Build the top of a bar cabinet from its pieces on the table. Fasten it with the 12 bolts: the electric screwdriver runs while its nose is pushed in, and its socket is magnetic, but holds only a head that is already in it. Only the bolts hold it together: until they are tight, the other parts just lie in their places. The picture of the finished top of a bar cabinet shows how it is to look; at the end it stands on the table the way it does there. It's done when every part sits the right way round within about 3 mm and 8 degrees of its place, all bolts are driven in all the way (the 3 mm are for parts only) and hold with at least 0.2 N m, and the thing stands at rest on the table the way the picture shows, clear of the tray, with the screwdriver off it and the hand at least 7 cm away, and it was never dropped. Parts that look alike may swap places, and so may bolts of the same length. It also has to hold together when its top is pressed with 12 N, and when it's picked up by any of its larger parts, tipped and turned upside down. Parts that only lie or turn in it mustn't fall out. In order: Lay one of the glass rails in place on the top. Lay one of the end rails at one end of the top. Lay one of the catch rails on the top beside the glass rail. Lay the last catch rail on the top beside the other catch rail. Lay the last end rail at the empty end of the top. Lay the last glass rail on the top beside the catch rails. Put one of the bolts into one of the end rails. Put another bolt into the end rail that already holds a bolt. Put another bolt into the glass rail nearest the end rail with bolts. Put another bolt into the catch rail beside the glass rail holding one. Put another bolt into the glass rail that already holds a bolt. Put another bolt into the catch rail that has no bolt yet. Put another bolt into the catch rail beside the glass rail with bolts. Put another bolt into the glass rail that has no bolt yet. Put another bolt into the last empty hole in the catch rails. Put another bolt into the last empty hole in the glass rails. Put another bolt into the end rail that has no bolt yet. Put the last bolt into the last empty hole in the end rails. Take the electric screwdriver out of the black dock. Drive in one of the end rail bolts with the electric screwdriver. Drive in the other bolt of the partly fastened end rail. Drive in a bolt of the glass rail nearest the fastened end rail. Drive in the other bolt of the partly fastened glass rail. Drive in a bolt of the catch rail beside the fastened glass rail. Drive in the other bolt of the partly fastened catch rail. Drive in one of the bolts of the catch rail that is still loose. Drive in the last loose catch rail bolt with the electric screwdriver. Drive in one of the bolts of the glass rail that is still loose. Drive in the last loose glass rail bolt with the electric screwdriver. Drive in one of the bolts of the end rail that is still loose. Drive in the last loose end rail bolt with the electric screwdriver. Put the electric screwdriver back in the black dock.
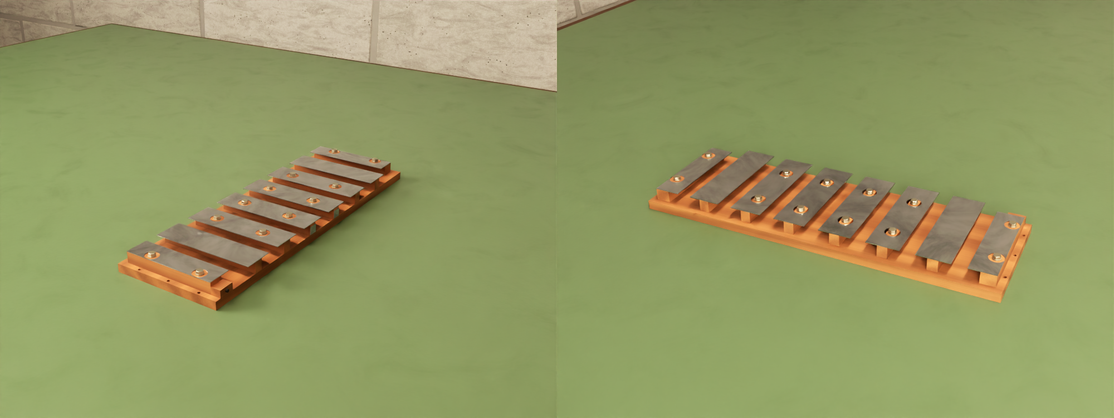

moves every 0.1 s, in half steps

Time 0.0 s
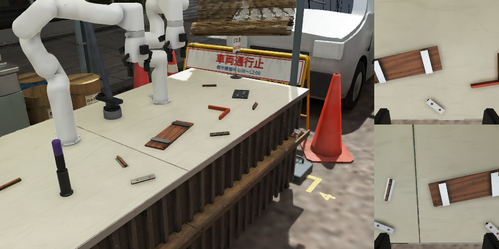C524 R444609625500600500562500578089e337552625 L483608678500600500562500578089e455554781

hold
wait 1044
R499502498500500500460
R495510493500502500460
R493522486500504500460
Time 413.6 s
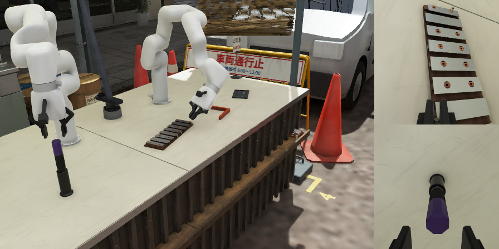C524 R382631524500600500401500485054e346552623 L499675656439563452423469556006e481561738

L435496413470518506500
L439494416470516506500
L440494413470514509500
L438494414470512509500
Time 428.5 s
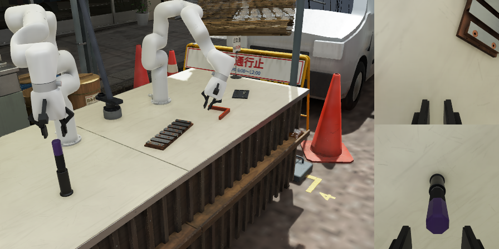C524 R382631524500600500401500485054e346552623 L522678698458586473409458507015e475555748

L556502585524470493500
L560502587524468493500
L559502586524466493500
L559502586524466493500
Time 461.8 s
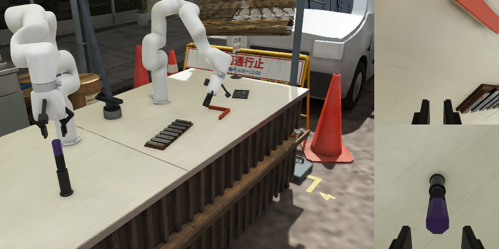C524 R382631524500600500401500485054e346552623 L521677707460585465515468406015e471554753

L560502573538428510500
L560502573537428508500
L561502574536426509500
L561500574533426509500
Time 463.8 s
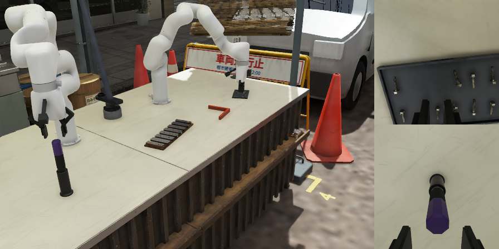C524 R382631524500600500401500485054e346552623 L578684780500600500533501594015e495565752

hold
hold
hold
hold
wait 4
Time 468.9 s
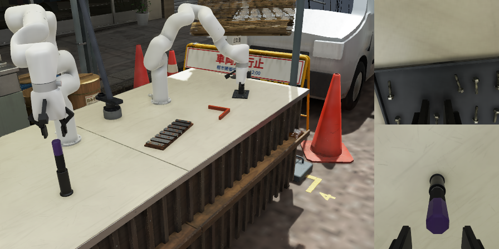C524 R382631524500600500401500485054e346552623 L578687780500600500532500595015e496566752

L501510502
L499508498
hold
hold
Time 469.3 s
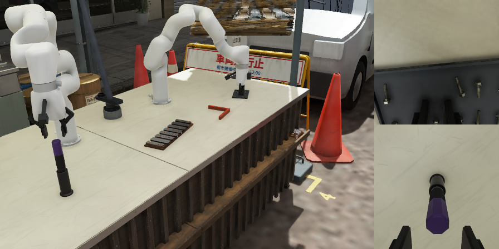C524 R382631524500600500401500485054e346552623 L578688780500600500532500595015e497567752

L500502500
L500502500500500500492
L500502500500500500493
L500502500500500500493
hold
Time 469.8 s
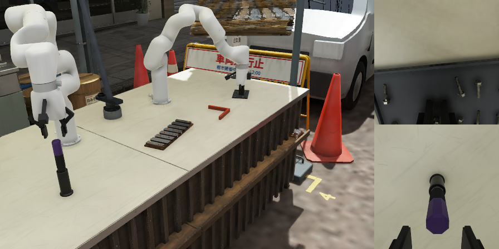C524 R382631524500600500401500485054e346552623 L578688780500600500532500595007e497567752

L500502500500500500493
hold
hold
hold
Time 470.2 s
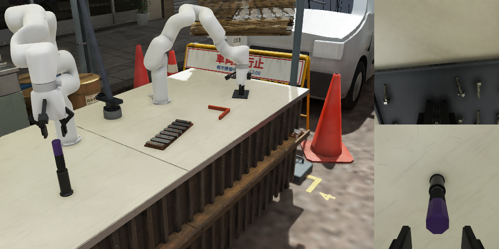C524 R382631524500600500401500485054e346552623 L578688780500600500532500595006e497567752

hold
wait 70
L499488498
L499466498
L493454490499504503500
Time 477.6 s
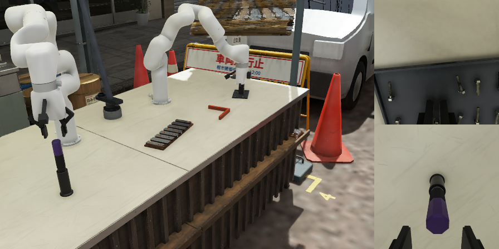C524 R382631524500600500401500485054e346552623 L578685780500600500532500595006e495565752

L480462478500512510500
L462476456498520518500
L450486438497528524500
L436494425498534528500
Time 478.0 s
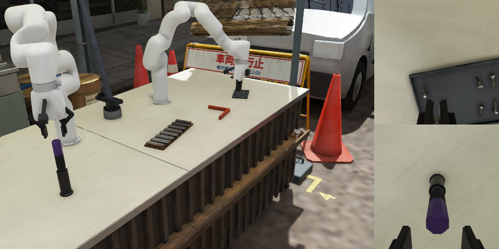C524 R382631524500600500401500485054e346552623 L571679771489599499545505589006e490562751

L427496419500538529500
L426496417503540529500
L429496418508542529500
L428496416509542528500
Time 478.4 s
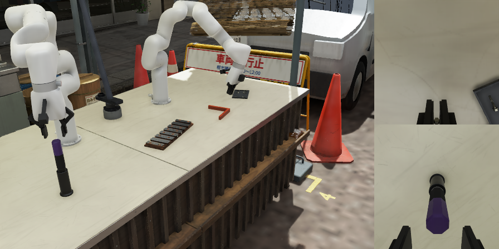C524 R382631524500600500401500485054e346552623 L556678754470595507566515573006e486560748

L429494415513542525500
L430498420516542523500
L428498413518544522500
L430498420518544519500
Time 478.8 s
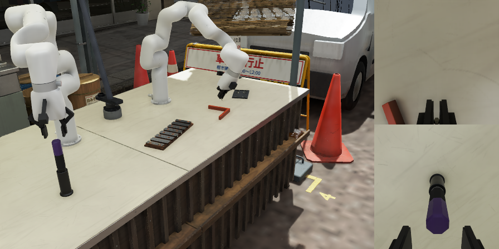C524 R382631524500600500401500485054e346552623 L541678737460587528583521552006e482560741

L430498420519546516500
L431496421521546512500
L431496421523546509500
L431496421523546506500
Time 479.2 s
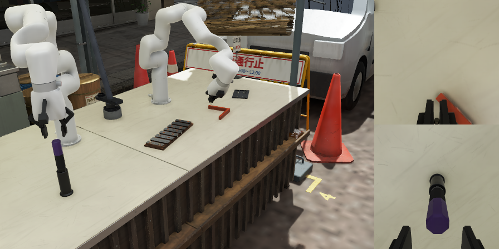C524 R382631524500600500401500485054e346552623 L526677720467578553594523525006e478561733

L430498420524550503500
L434498419524550500500
L439498418523548499500
L440498420521550495500
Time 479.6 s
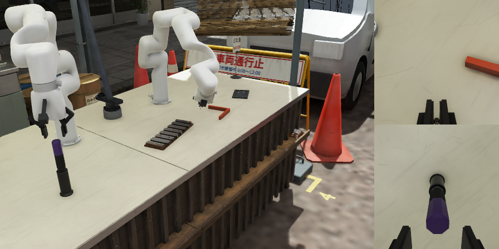C524 R382631524500600500401500485054e346552623 L512676703489566574597523494006e472565722

L438498417519552492500
L436498418519552489500
L438496421517552486500
L434496415513556484500
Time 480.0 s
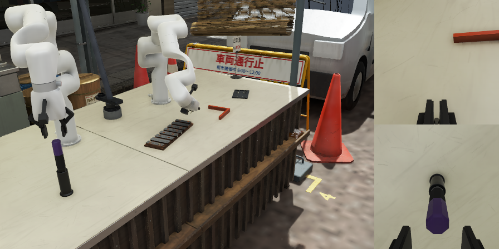C524 R382631524500600500401500485054e346552623 L498675685524555580590519460006e463571712

L435498416512558482500
L438500417511558480500
L435500413508558480500e444532471
L433498410504560481500
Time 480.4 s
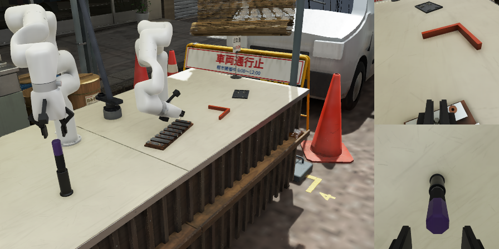C524 R382631524500600500401500485054e346552623 L484675667562544565567512427006e450577705

L436498411501560480500
L438498414498560480500
L442500416495560479500
L450504428493554483500
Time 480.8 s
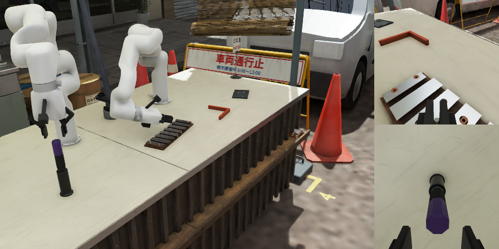C524 R382631524500600500401500485054e346552623 L471675648589533531531504405006e438582702

L464516447494540487500
L476522468497526492500
L489520488
L498512497
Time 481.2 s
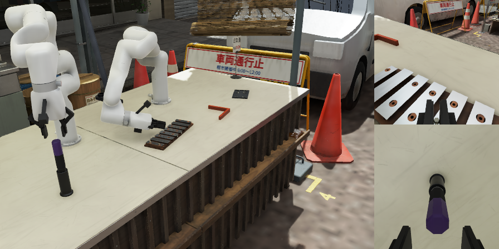C524 R382631524500600500401500485054e346552623 L464678640596527511511500401006e433585702

hold
hold
hold
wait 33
L500502500
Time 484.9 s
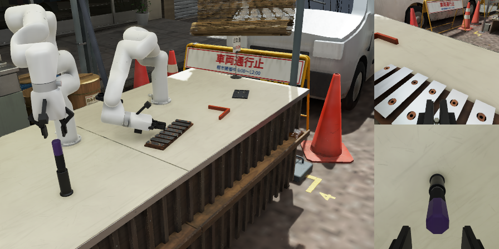C524 R382631524500600500401500485054e346552623 L464679640595528511511500401006e433586702

L500504500
L500506500
L500506500
L500506500
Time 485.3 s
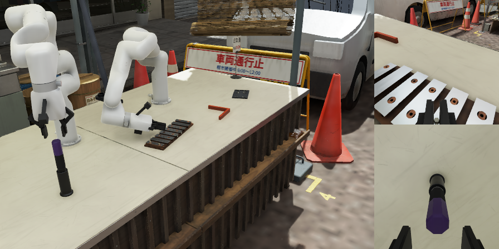C524 R382631524500600500401500485054e346552623 L464680640595528511511500401006e432586701

L500504500
L500504500
L500504500
L500504500
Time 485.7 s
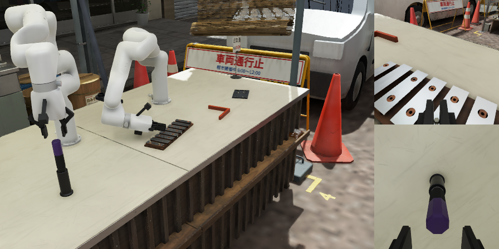C524 R382631524500600500401500485054e346552623 L464681640595528511511500401006e432587701

L500504500
L500504500
L500504500
hold
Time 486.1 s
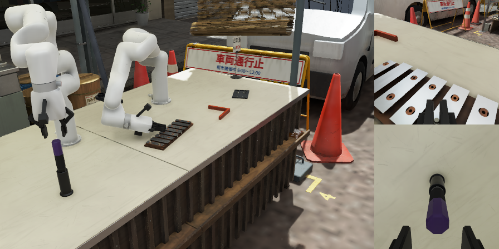C524 R382631524500600500401500485054e346552623 L464682640595528511511500401006e432587701

hold
hold
hold
Le486498505
hold
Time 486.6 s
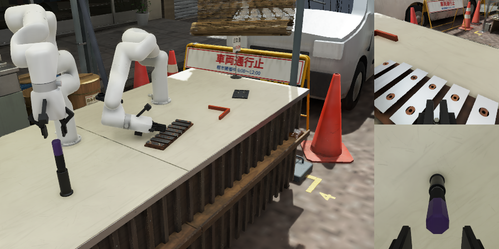C524 R382631524500600500401500485054e346552623 L464682640595528511511500401006e431587701

L500500500
hold
hold
hold
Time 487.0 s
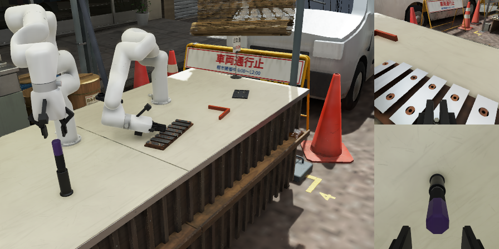C524 R382631524500600500401500485054e346552623 L465682640595528511511500401006e431587701

hold
hold
hold
hold
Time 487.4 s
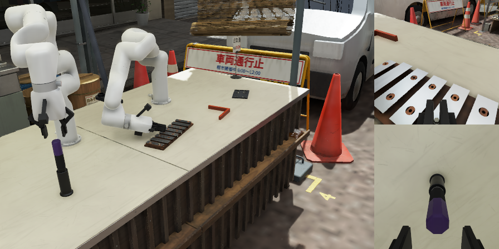C524 R382631524500600500401500485054e346552623 L465682640595528511511500401006e431587701

hold
hold
hold
hold
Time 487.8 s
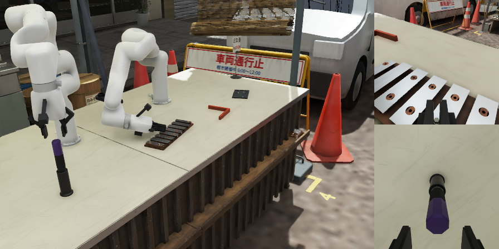C524 R382631524500600500401500485054e346552623 L465682640595528511511500401006e431587701

hold
hold
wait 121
L500502500500500500514
L500502500500500500507
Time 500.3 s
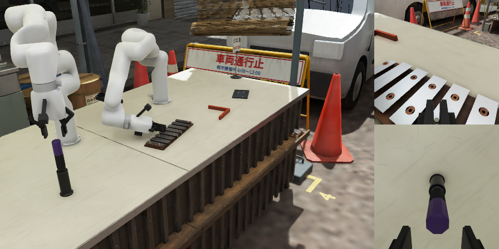C524 R382631524500600500401500485054e346552623 L464682640595528511511500401006e431587701

hold
hold
L500496500
L503480505500498500500
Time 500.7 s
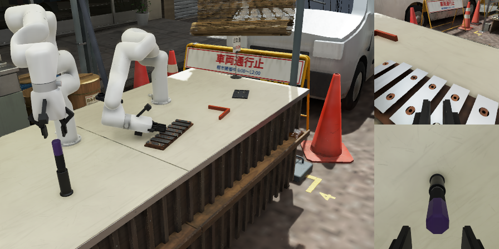C524 R382631524500600500401500485054e346552623 L465682640595528511511500401013e431587701

L510462510501494502500
L521466527502480506500
L535484551505466511505
L550498572506452515500
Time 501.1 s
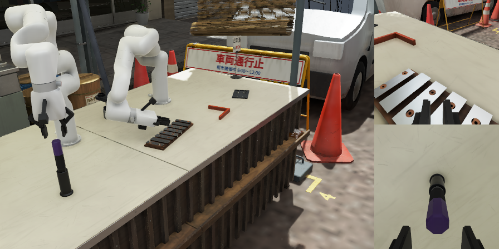C524 R382631524500600500401500485054e346552623 L470676648590532528528504404013e434582703

L558500581505444518500
L566502588505438521500
L564504592503438522497
L564504589499440523500
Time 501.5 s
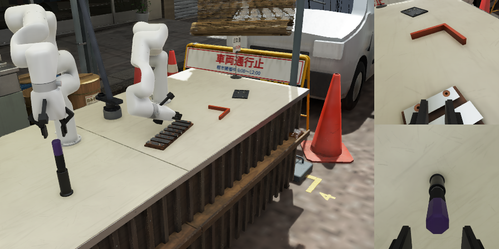C524 R382631524500600500401500485054e346552623 L483677667564543563565513425015e446578704

L561502589496442522500
L566500585492444520500
L565500584489444520500
L561500584488446518500
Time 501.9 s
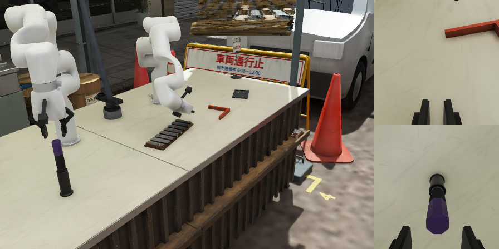C524 R382631524500600500401500485054e346552623 L497677685528555579587520456015e459572710

L563500588485446517500
L557504587483448514500
L565504587481448511500
L566506588480450509500
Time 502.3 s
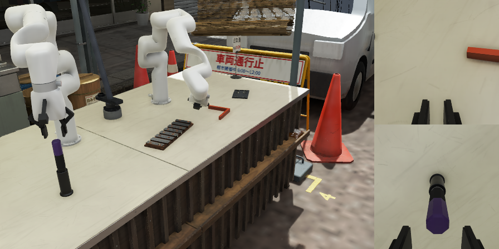C524 R382631524500600500401500485054e346552623 L510678704492566575596526488015e469565720

L564504582477452506500
L566502581478452503500
L570500580476454500500
L567500580476456497500
